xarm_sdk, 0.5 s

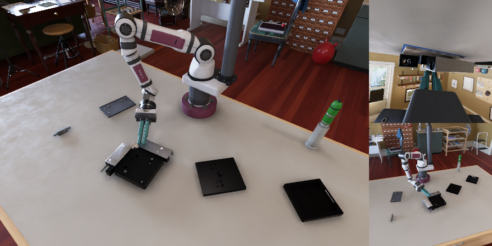R 361 -18 57, 80 54 -27, -57 82 -2, 6. Camera 693 424 652, -59 -43 -68, -60 80 1
arm.set_servo_cartesian([360.8, -18.0, 56.8, -176.5, 74.3, -142.1])
arm.set_gripper_position(64)

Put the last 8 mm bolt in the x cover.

arm.set_servo_cartesian([360.9, -18.2, 54.6, -176.5, 74.2, -142.1])
arm.set_gripper_position(1)
